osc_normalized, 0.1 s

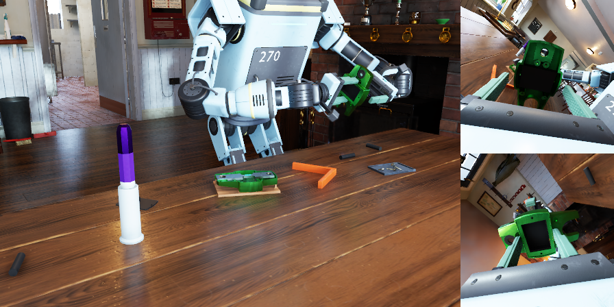R 451 -18 225, 0 100 0, -50 0 -87, 62. L 451 39 226, 0 -100 0, -86 0 50, 110. Base. Camera 1336 -1097 405, -79 55 -28, 58 82 0

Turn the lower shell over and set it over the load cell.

[0.000, 0.000, 0.000, 0.000, 0.000, 0.000, 0.05, 0.001, 0.111, 0.001, 0.000, 0.000, 0.000, -1.00, 0.000, 0.000, 0.000]
